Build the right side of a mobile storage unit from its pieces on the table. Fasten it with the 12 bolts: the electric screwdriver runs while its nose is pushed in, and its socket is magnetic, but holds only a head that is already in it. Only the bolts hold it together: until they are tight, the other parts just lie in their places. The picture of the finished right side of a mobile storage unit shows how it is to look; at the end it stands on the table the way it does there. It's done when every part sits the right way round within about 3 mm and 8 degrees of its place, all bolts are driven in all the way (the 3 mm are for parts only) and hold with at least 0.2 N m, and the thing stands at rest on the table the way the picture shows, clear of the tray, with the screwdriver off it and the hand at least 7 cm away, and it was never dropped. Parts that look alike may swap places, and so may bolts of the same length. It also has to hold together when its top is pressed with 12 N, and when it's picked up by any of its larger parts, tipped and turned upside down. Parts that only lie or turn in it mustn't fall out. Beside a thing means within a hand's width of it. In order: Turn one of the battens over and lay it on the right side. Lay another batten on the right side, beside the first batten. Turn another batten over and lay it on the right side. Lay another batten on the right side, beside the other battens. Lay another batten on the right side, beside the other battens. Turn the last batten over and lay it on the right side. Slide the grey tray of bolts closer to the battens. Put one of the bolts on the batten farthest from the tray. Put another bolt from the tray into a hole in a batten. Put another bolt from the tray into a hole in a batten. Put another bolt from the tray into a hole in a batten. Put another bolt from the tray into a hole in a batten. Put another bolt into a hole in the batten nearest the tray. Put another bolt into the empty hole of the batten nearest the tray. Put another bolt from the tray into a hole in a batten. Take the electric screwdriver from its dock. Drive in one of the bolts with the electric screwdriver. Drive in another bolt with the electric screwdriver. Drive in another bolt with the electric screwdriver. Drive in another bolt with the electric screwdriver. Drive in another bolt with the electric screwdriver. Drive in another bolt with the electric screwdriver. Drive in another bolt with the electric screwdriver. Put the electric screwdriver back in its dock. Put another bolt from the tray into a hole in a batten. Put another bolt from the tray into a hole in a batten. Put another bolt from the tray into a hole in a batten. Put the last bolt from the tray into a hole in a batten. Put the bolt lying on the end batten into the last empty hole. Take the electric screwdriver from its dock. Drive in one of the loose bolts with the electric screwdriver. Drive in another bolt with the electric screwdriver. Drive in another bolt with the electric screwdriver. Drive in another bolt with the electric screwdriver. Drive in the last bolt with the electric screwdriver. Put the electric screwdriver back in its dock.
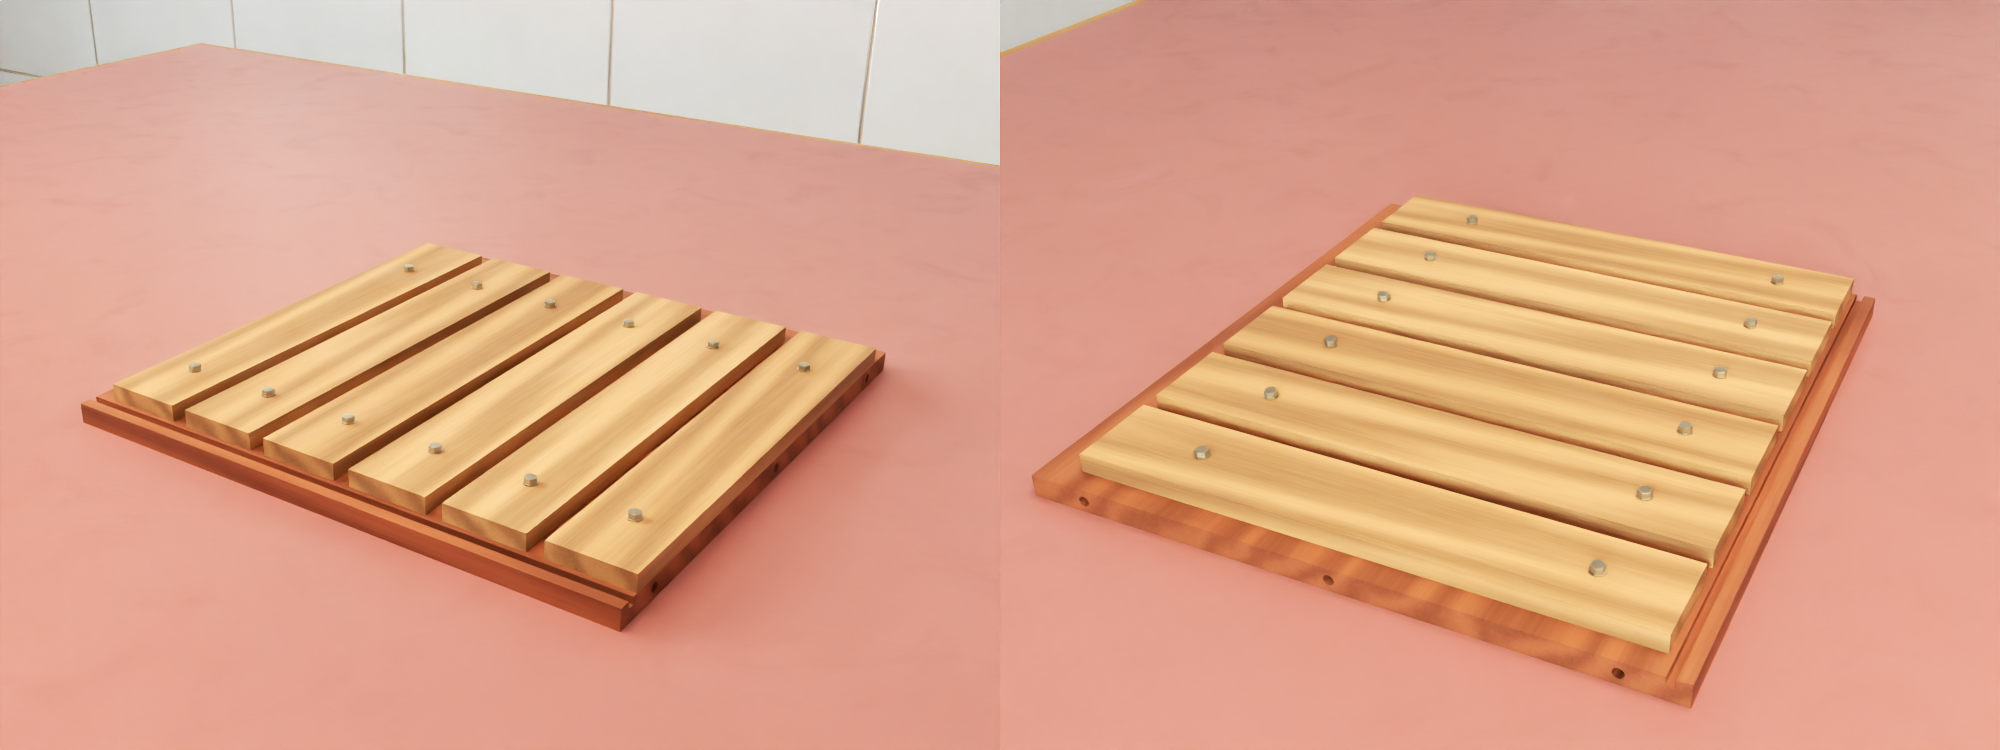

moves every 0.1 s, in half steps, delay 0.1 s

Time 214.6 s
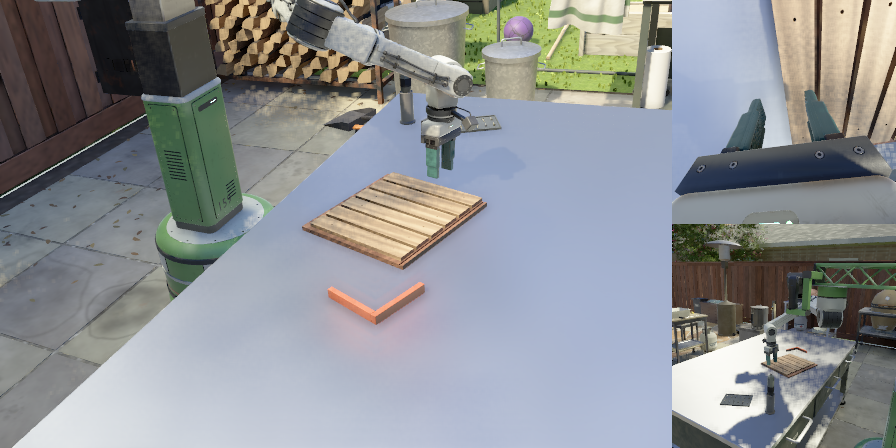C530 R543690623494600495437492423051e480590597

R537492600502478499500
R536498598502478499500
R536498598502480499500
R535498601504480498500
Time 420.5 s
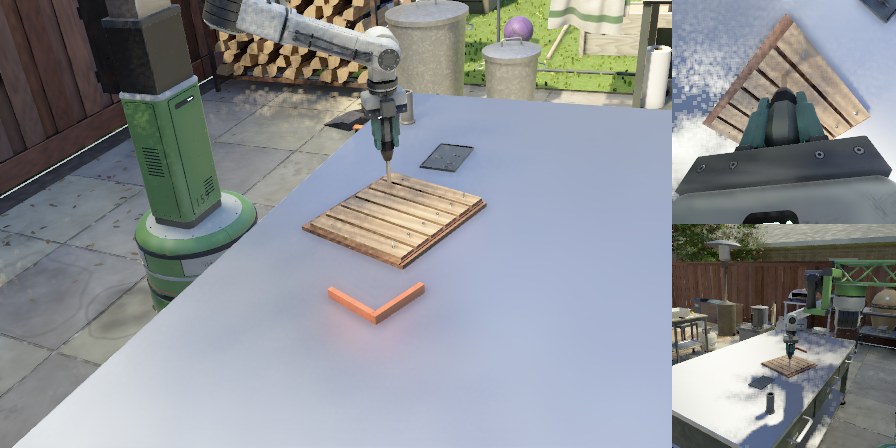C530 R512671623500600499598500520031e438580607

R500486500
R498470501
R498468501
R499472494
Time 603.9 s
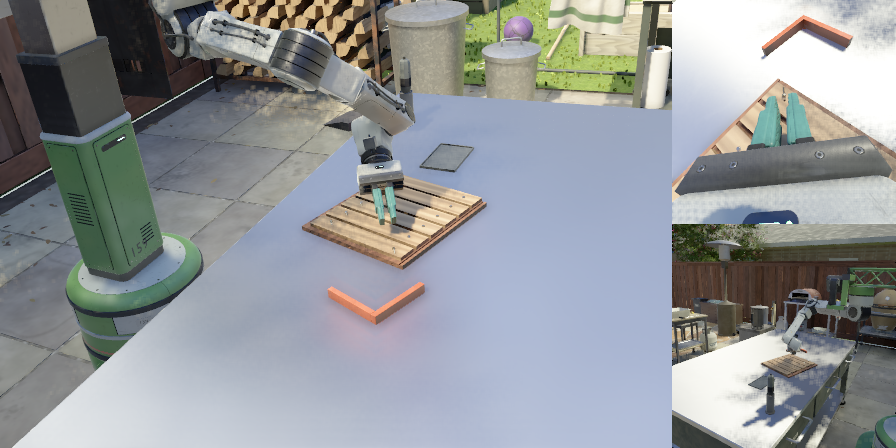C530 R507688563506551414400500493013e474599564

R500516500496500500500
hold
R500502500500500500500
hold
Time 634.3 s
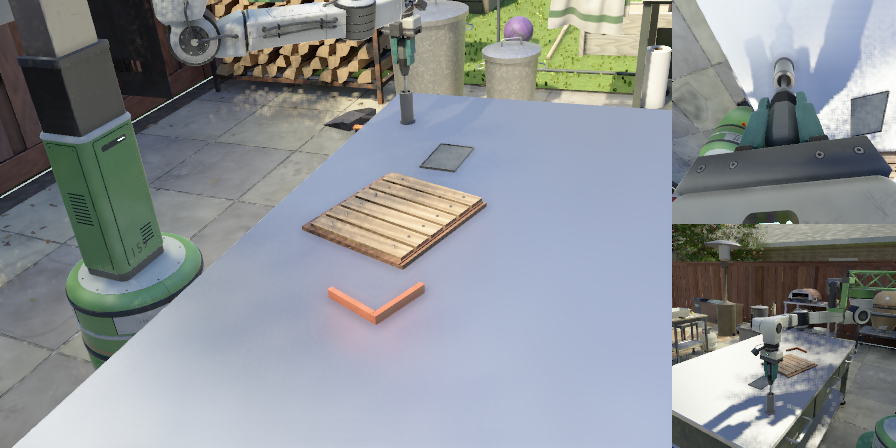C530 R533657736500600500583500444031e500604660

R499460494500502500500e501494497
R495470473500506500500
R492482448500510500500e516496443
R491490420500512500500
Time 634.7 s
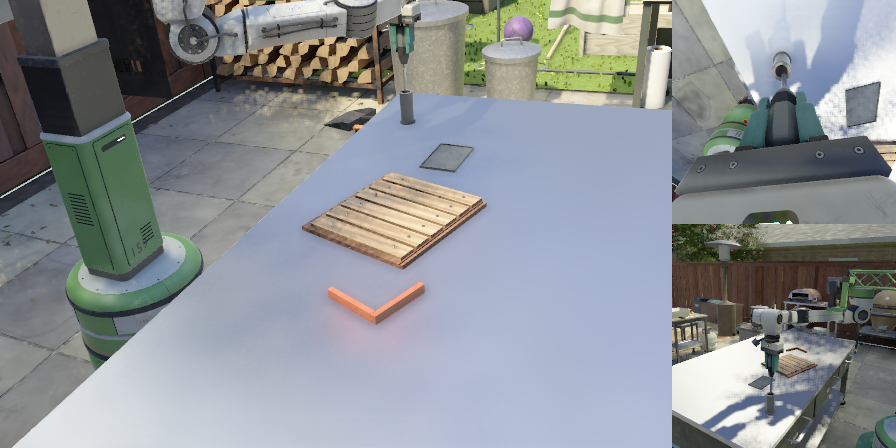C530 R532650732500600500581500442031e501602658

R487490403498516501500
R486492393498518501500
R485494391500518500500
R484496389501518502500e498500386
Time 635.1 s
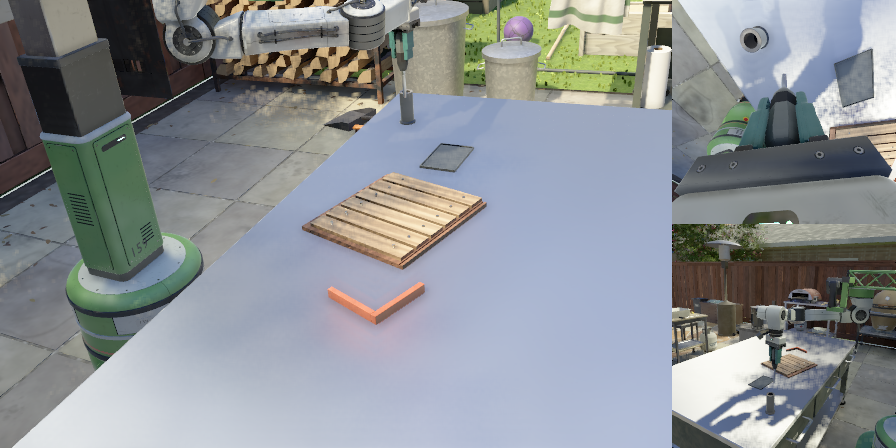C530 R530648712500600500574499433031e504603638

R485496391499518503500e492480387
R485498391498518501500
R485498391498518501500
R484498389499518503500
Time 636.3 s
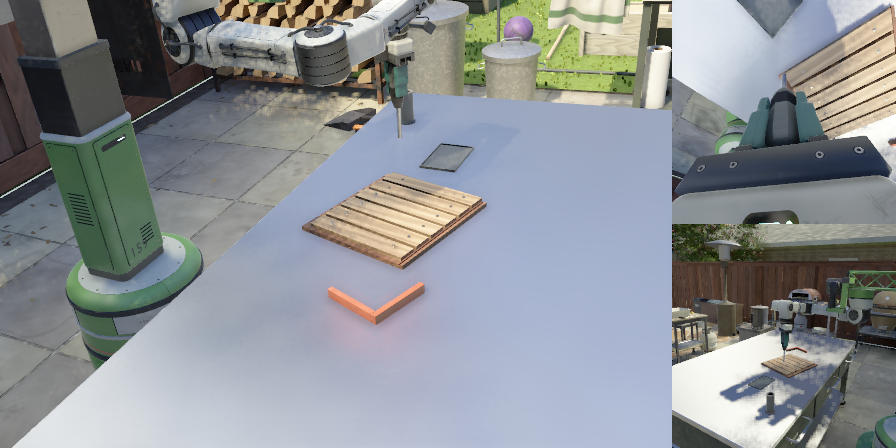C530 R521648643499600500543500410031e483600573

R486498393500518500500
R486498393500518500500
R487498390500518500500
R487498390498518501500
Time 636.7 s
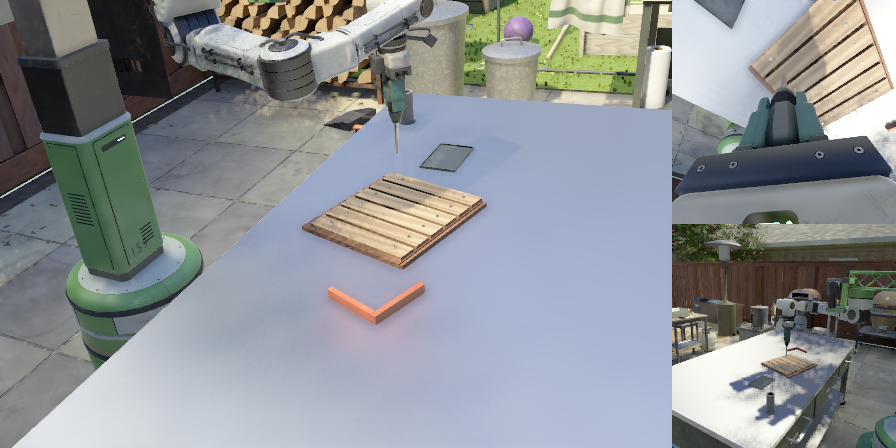C530 R518648620499600500530500405031e468600558

R485498391498518501500
R485498391500520500500
R485498391500518500500
R485498391500518500500
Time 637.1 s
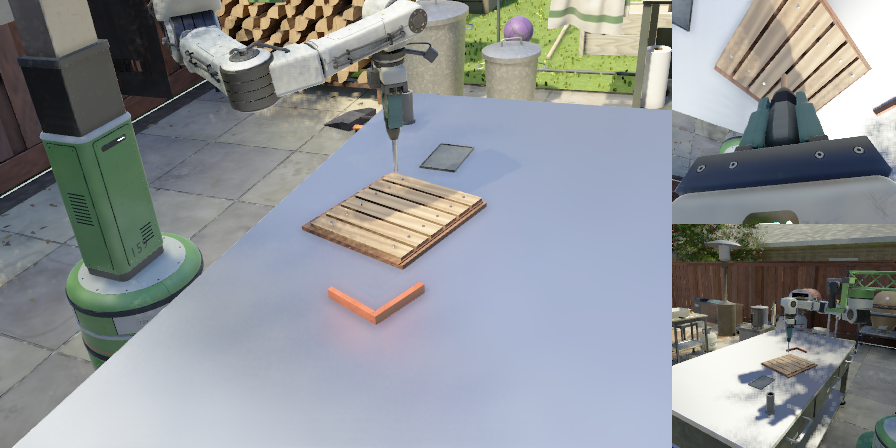C530 R515648597499600500517500401031e451600548

R483498392498518501500
R483500392498518501500e441506481
R486502393500518500500
R487508399500518500500
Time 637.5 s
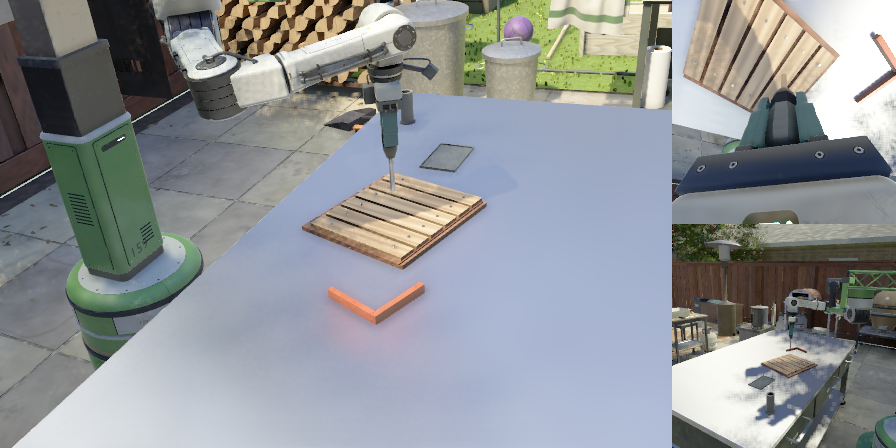C530 R512649574499600500504500400031e438601543

R486512411499516498500
R490518431497510499500
R493526452498508501500
R496526475
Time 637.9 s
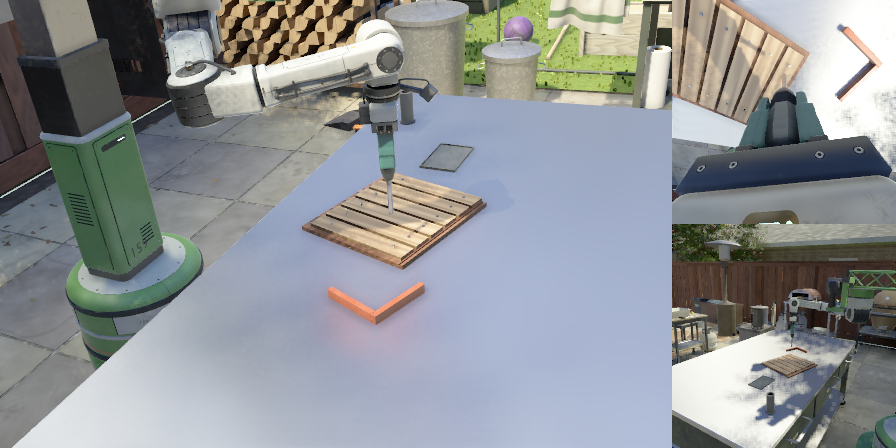C530 R509652557499600500494500400031e429602541

R498522492
R500512500
hold
hold
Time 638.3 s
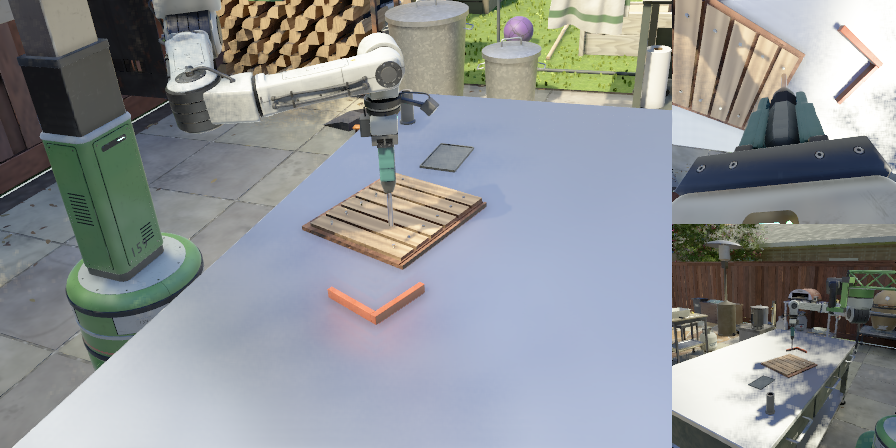C530 R509657555499600500493500400031e428605541

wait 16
R500500500
R500512500
R500528500501500497500
R500538500
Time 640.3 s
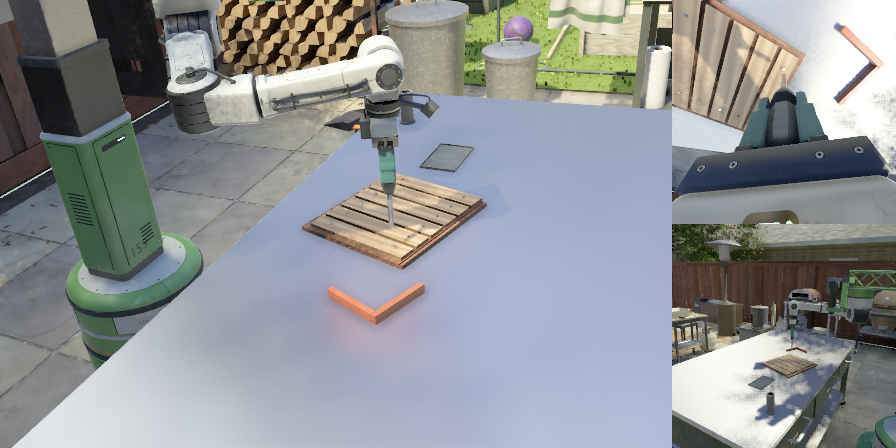C530 R509659555499600500493500400031e428605541

R500542500
R500534500
R498524501
R498510501
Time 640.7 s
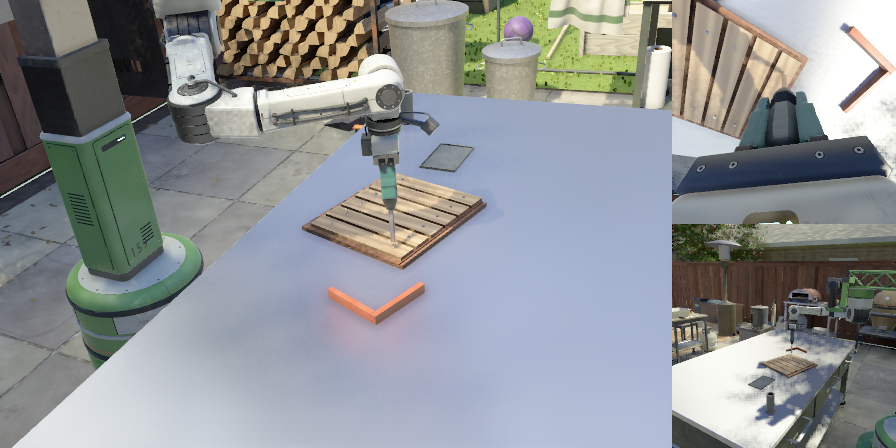C530 R509667555500600500493500400031e427610541

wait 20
R500498500
R500500500
R500502500
R500502500
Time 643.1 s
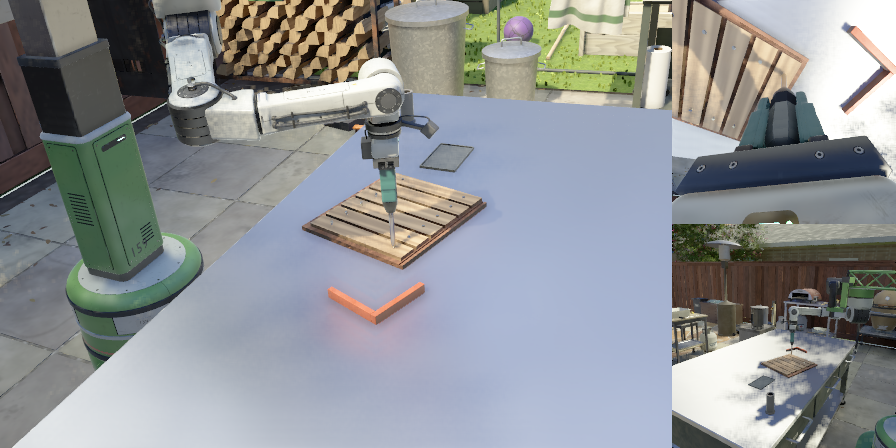C530 R509668555500600500493500400031e427611541

hold
R501500502
R501500502
R498502501
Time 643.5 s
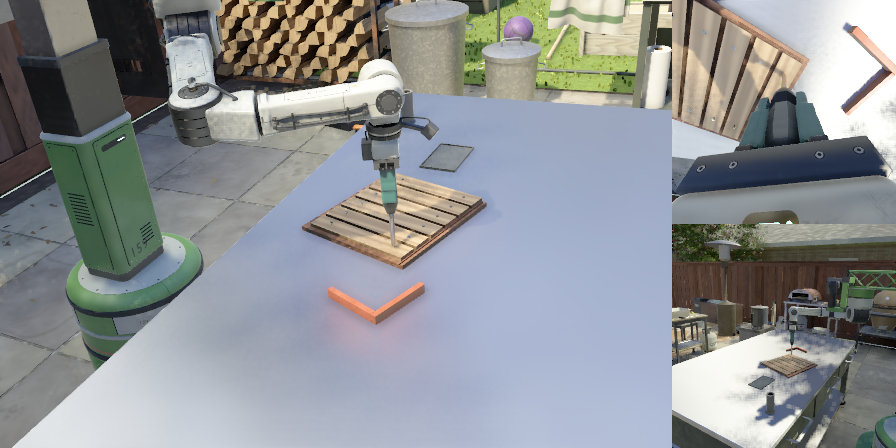C530 R509669555500600500493500400031e427611541

R498504501
R500508500
R500510500
R500512500
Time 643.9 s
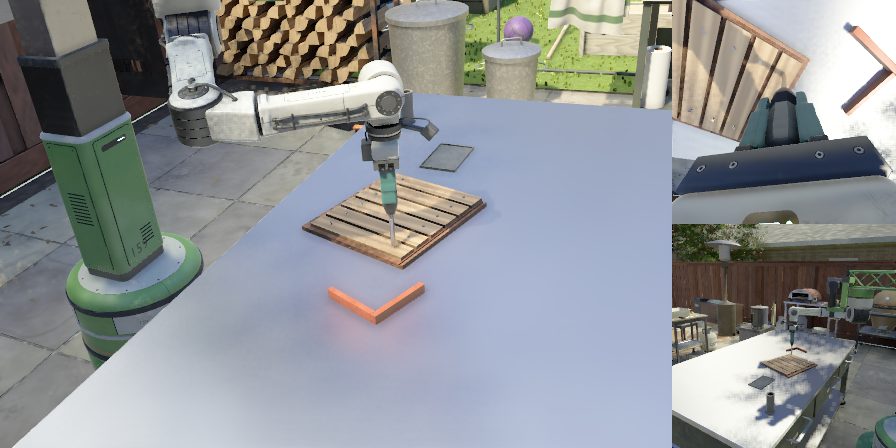C530 R509669555500600500493500400031e427611542

R500512500
hold
hold
hold
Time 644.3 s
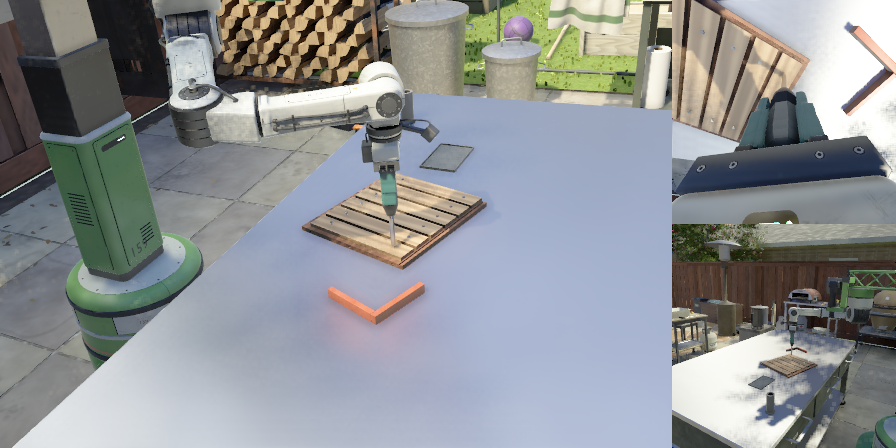C530 R509670555500600500493500400031e427612542

hold
hold
hold
R498508501
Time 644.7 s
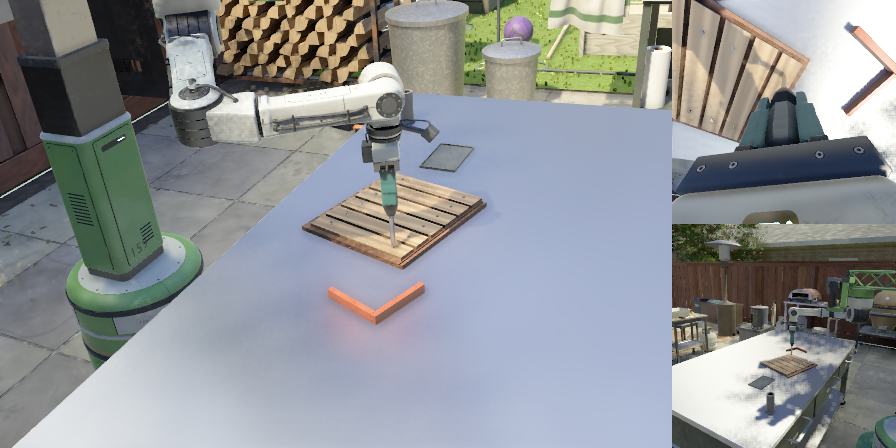C530 R509670555500600500493500400031e427612542

hold
R500508500
hold
R500508500
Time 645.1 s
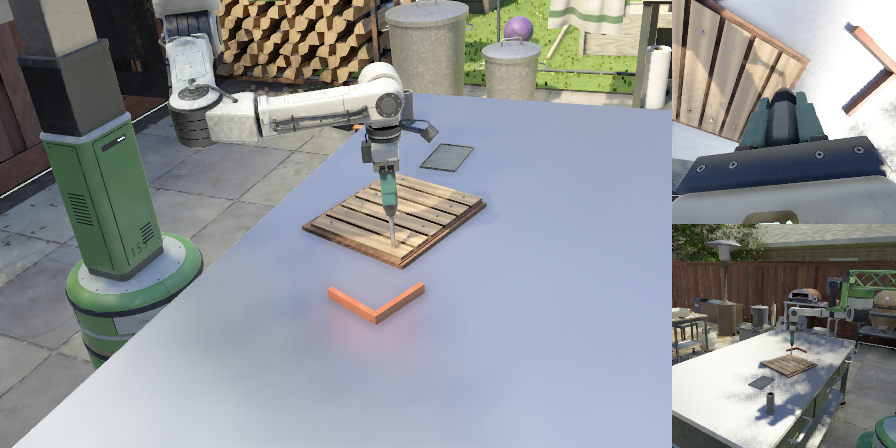C530 R509670555500600500493500400031e427612542

hold
hold
R500508500
hold
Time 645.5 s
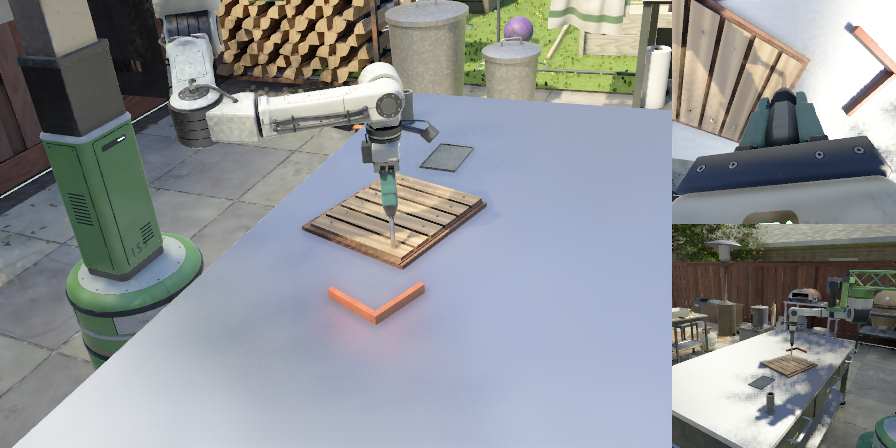C530 R509670555500600500493500400031e427612542

hold
hold
hold
R501508502
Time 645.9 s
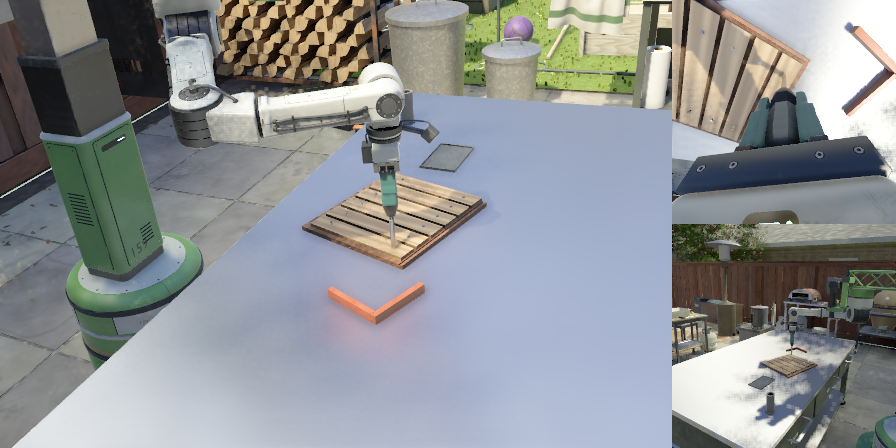C530 R509670555500600500493500400031e427612542

hold
R500508500
R498508501
hold
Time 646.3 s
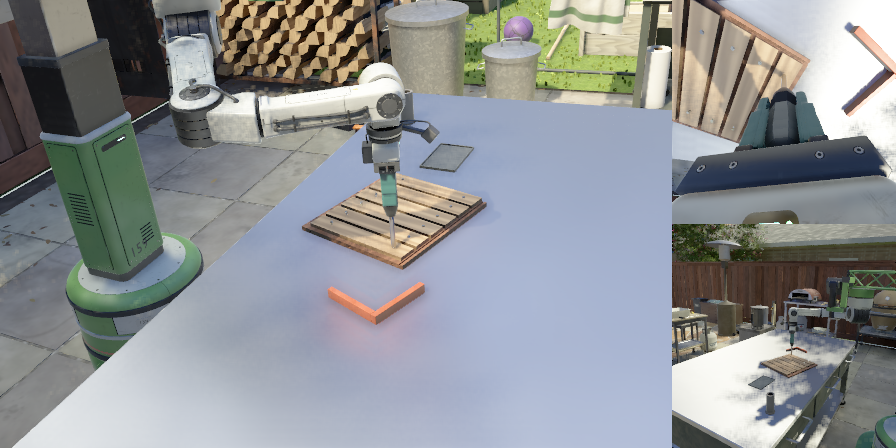C530 R509671555500600500493500400031e427612542

hold
R500508500
hold
hold
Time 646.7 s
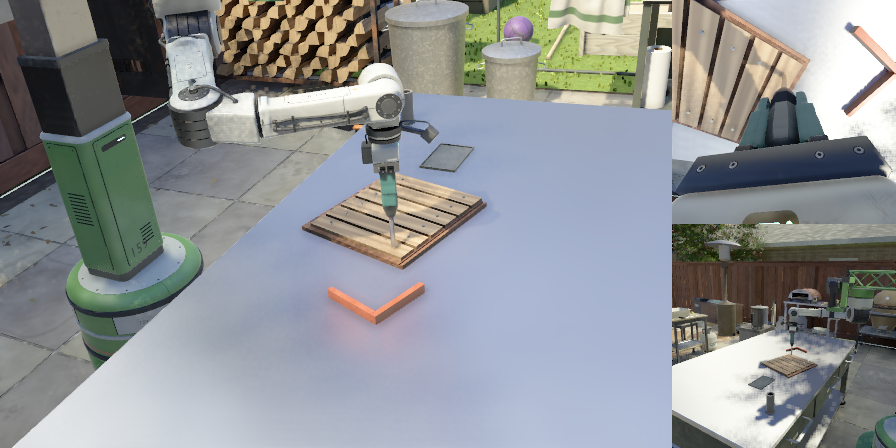C530 R509671555500600500493500400031e427612542

R500508500
hold
hold
R500508500
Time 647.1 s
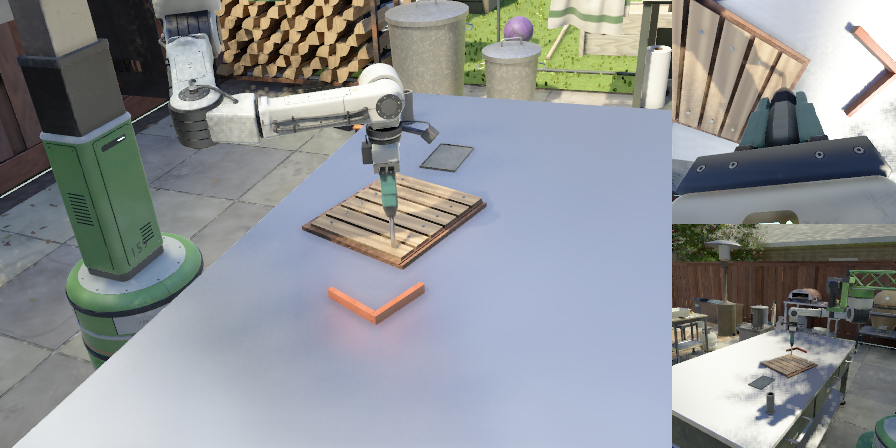C530 R509671555500600500493500400031e427612542

hold
R500510500
hold
hold
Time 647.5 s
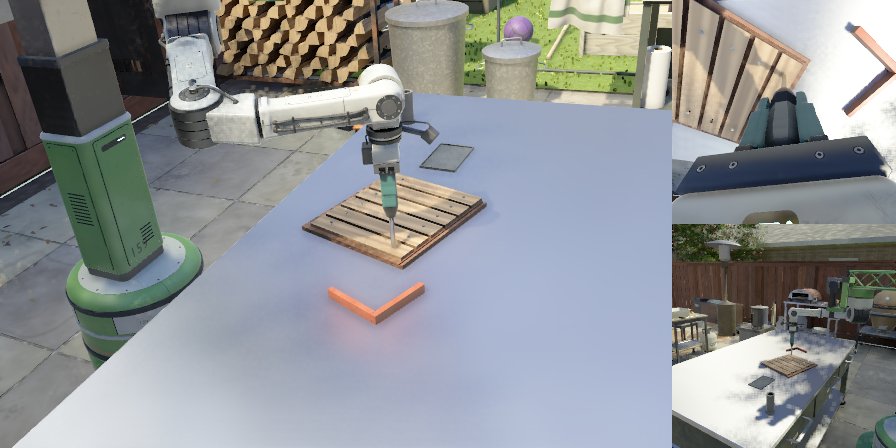C530 R509671555500600500493500400031e427612542

hold
hold
hold
hold
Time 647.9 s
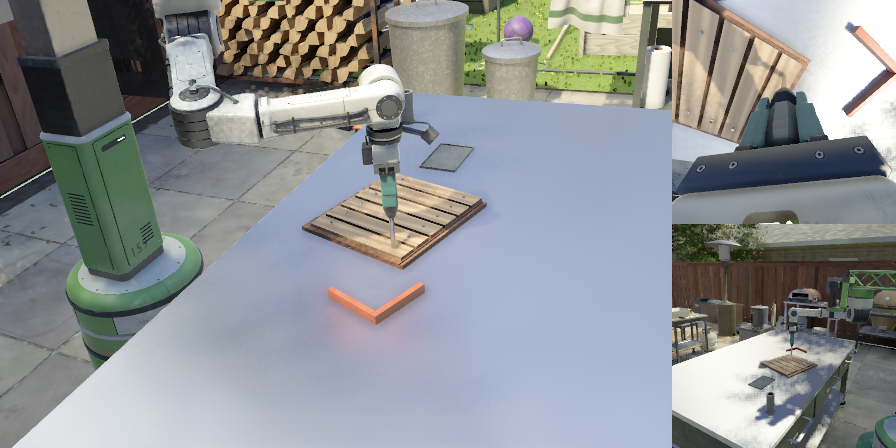C530 R509671555500600500493500400031e427612542

hold
hold
R500508500
hold
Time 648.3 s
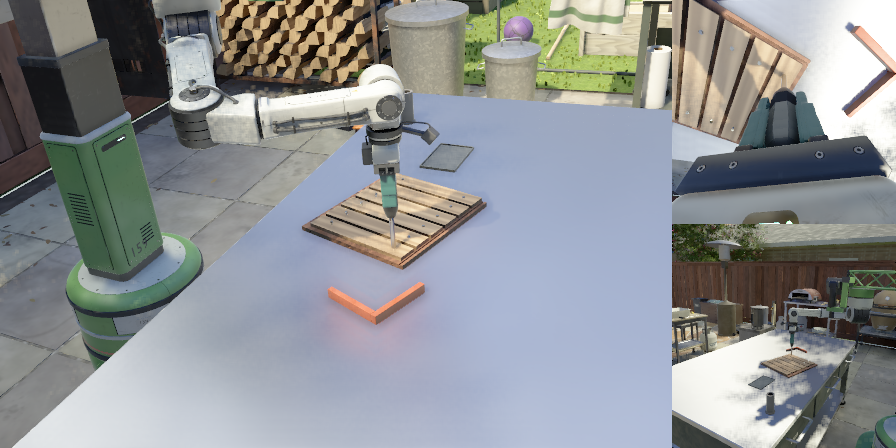C530 R509671555500600500493500400031e427612542

R500510500
hold
hold
hold
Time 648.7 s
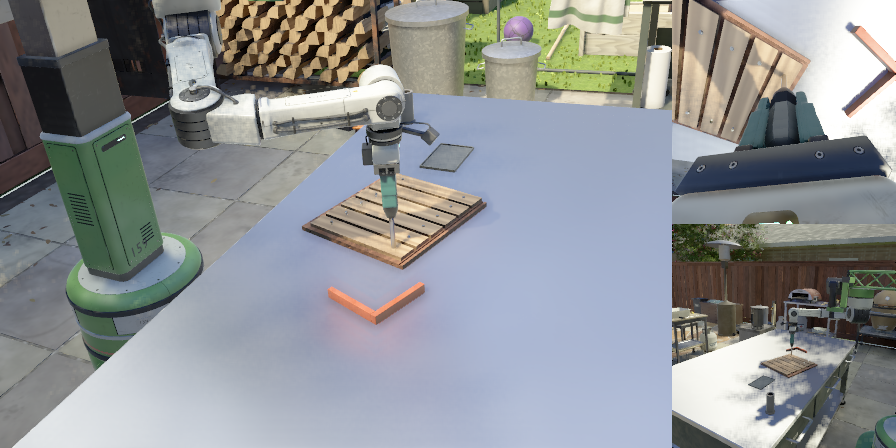C530 R509671555500600500493500400031e427612542

hold
hold
hold
hold
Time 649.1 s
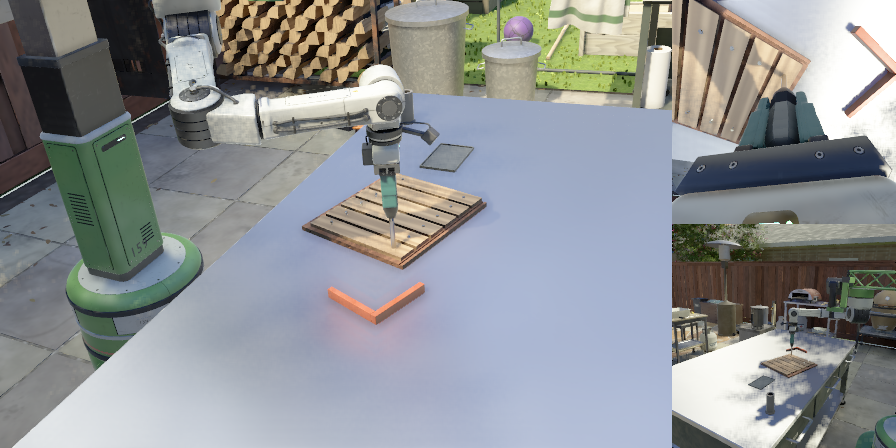C530 R509671555500600500493500400031e427612542

hold
hold
hold
hold
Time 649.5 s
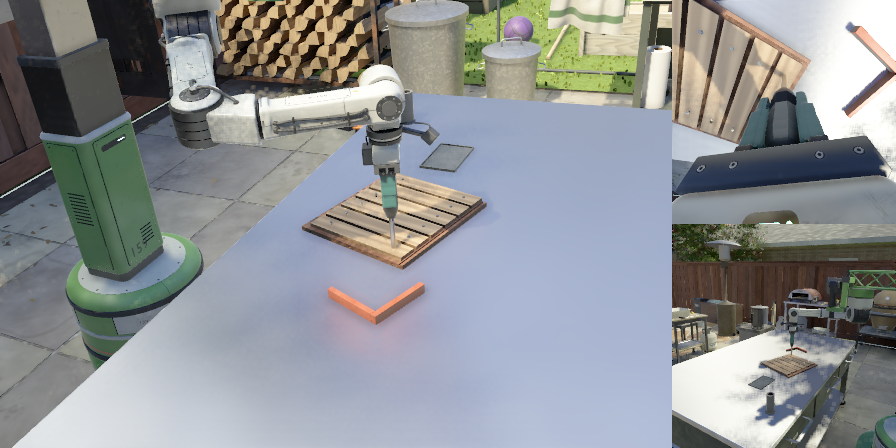C530 R509671555500600500493500400031e427612542

R500494500
R500476500
R500468500
R499468503
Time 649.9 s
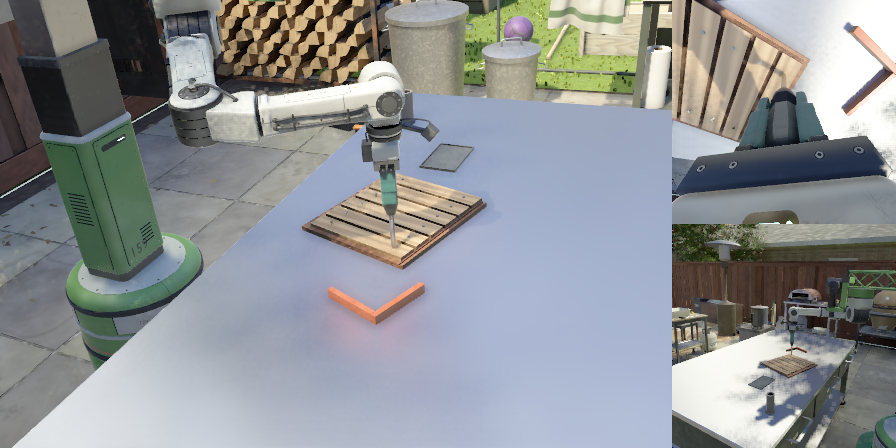C530 R509669555500600500493500400031e427611542

R487480513
R468490530e476506497
R446496548
R432500561
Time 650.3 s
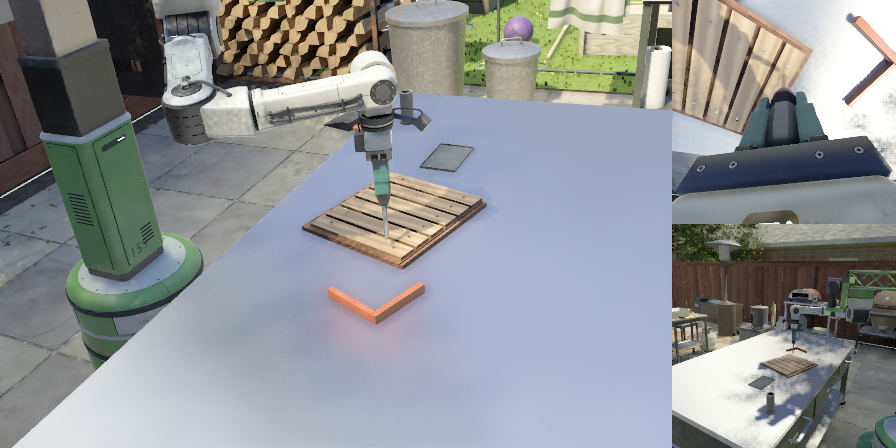C530 R505665559500600500493500400031e425610541

R424498568
R423498570
R427498568
R431500564
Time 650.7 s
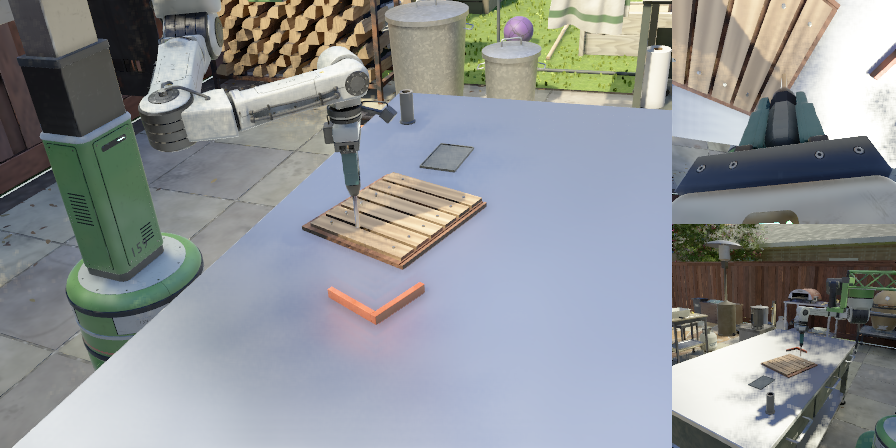C530 R487665575500600500493500400031e412612540

R442500554e472514503
R453502544
R468506530
R482512518
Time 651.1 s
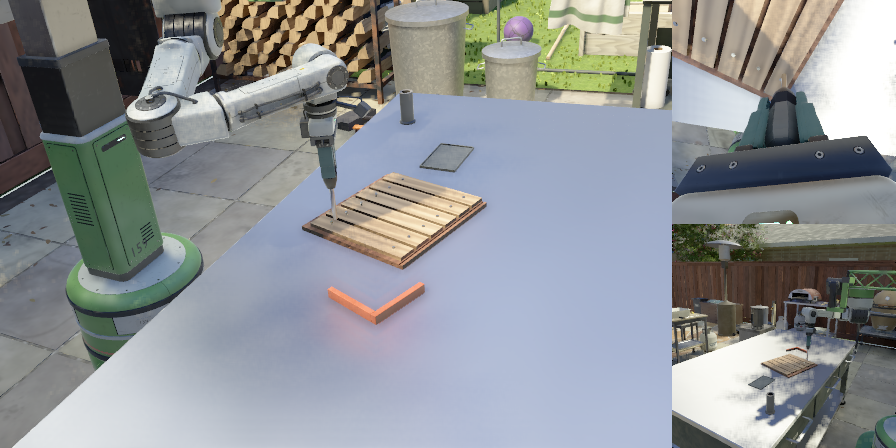C530 R478666584500600500493500400031e408614541

R493510508
hold
hold
hold
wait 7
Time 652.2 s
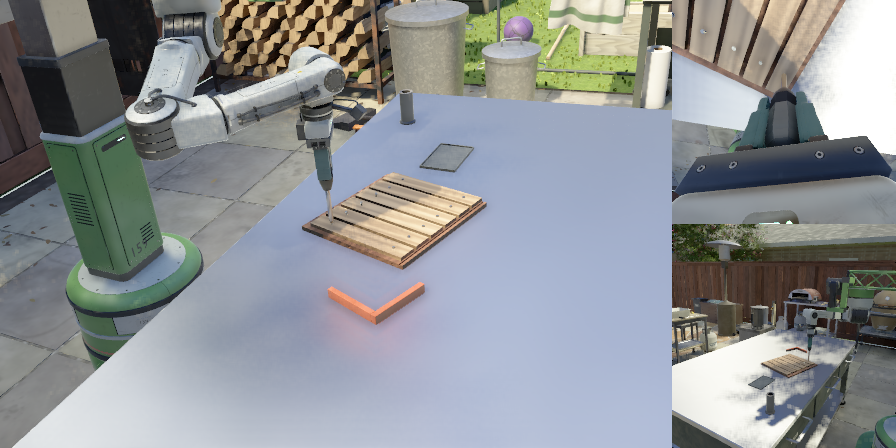C530 R477668585500600500493500400031e407615541

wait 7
R498502501
hold
R500502500
R500502500
hold
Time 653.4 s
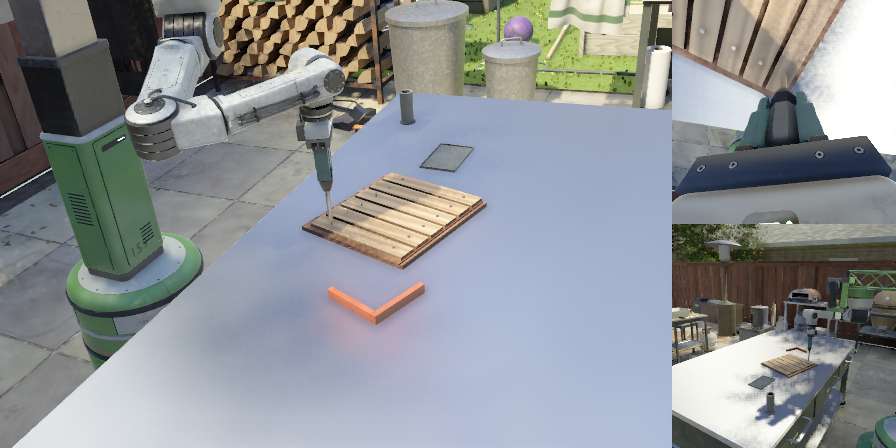C530 R476668585500600500493500400031e407615541

R500504500
R500506500
R500508500
R501510502
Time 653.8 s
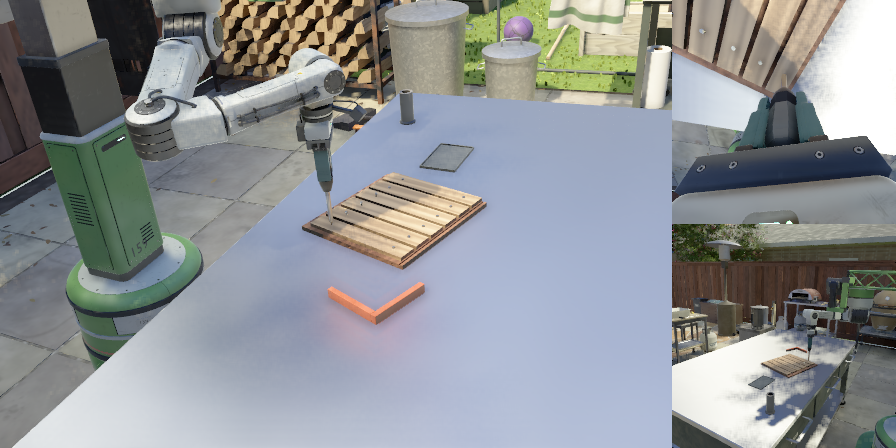C530 R476669585500600500493500400031e407616541

R501512502
R500514500
hold
R500508500
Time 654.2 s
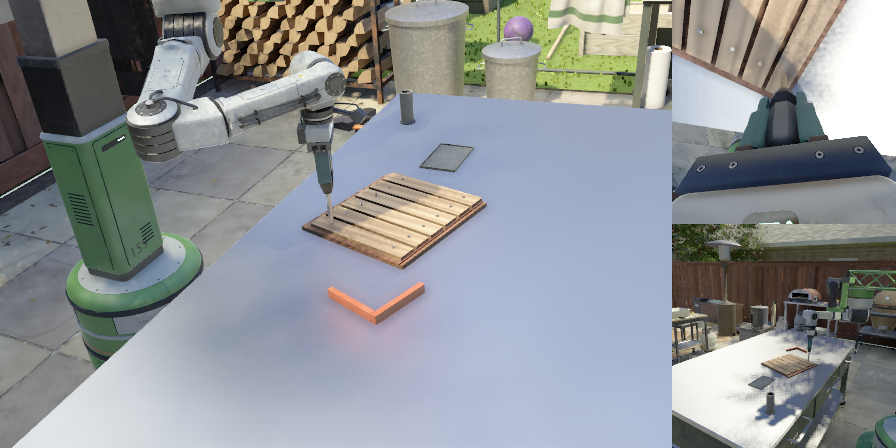C530 R477670585500600500493500400031e407616541

hold
hold
hold
hold
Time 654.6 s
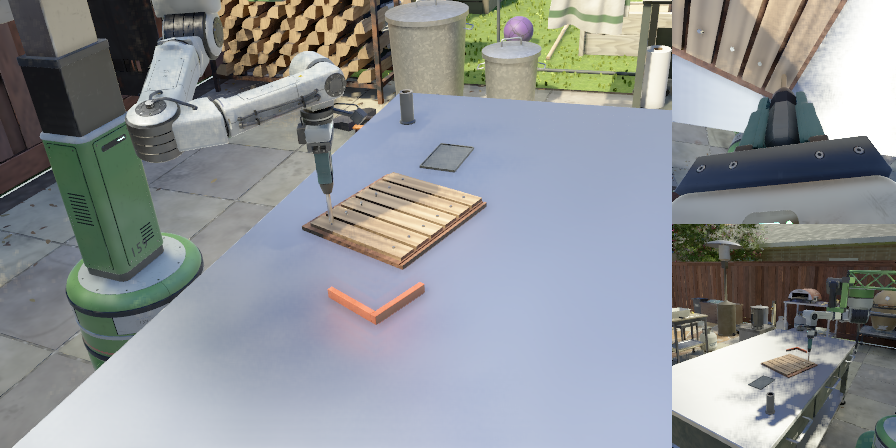C530 R477670585500600500493500400031e407616541

R500508500
hold
hold
R500508500
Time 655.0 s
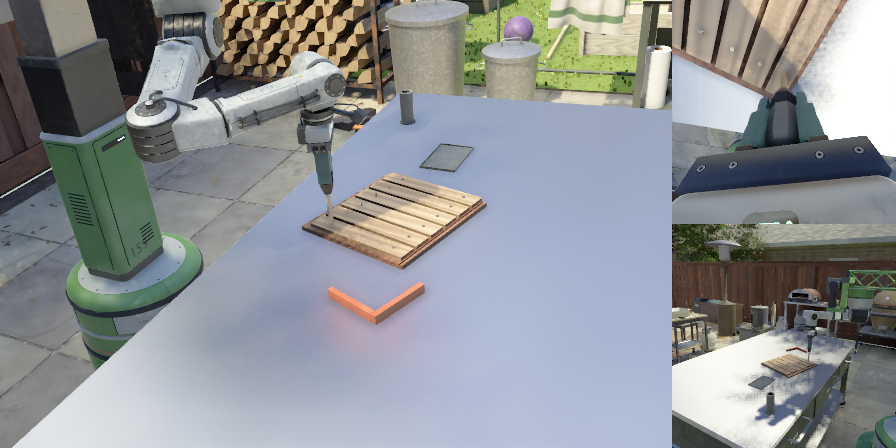C530 R477670585500600500493500400031e407616541

hold
hold
R500508500
hold
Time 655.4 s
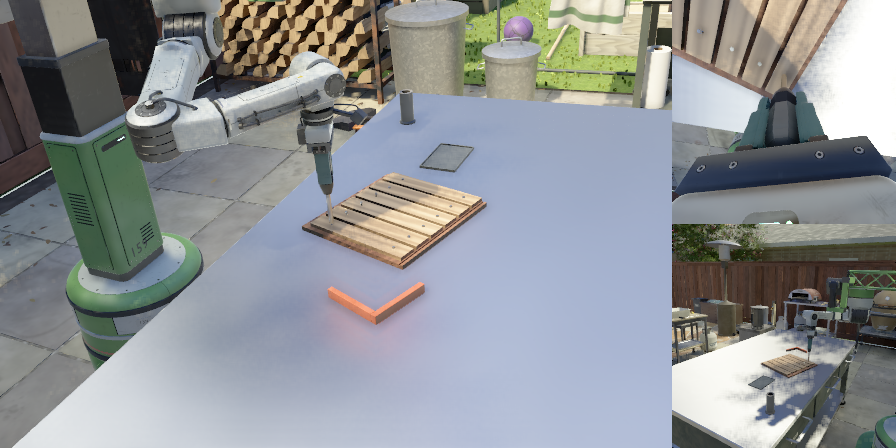C530 R477670585500600500493500400031e407616541

hold
R500508500
hold
hold
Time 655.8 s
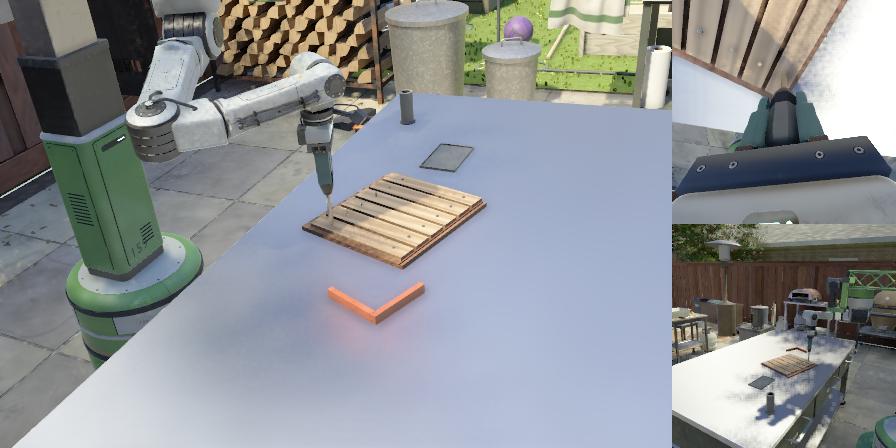C530 R477670585500600500493500400031e407617541

R500508500
hold
hold
hold
